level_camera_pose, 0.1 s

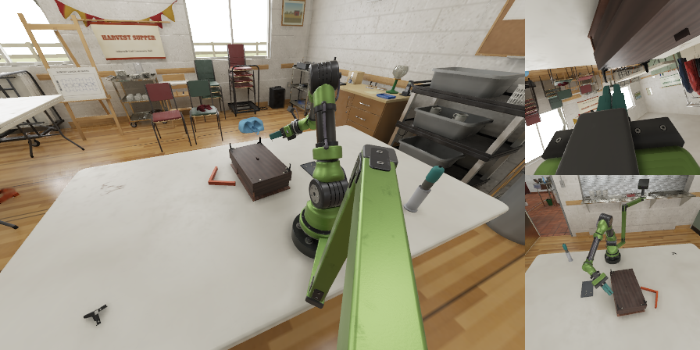R 53 394 853, -78 50 37, -49 -13 -86, 6. Camera 561, 0 60 80, 100 0 0
R513598463422550537451487414006

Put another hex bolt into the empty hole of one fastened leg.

R502598465419533549447496415000
